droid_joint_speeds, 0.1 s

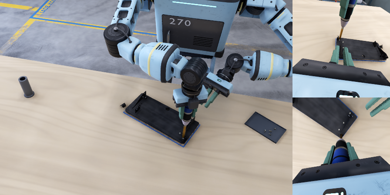R joints 103 4 -85 78 -100 92 48, 499 45 169, 1 1 -100, -44 90 0, 35. L joints 66 54 -93 141 -18 -61 -103, 381 108 121, 75 -44 -49, -50 -86 0, 14. Torso joints 446. Base. Camera 1185 43 959, -67 -15 -72, -23 97 1

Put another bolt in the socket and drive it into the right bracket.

[0.00, 0.00, 0.00, 0.00, 0.00, 0.00, 0.00, 0.77, 0.00, 0.00, 0.00, 0.00, 0.00, 0.00, 0.00, 0.87, 0.000, 0.000, 0.000, 0.00]
